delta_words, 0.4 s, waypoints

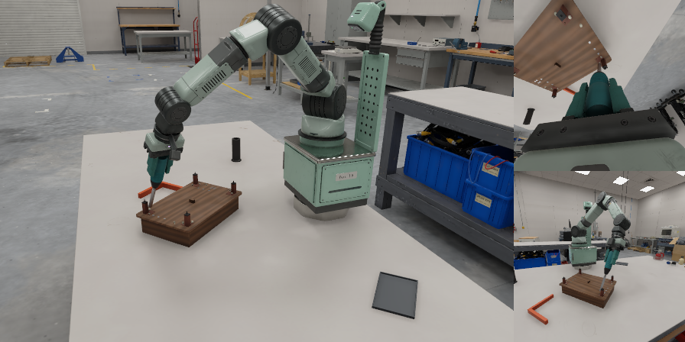R -278 430 1077, -31 90 31, -79 -6 -62, 36. Camera 659, 0 37 93, 100 -1 0

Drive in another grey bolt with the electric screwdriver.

R left 4 down 8 away 3 tipaway 0 close 36
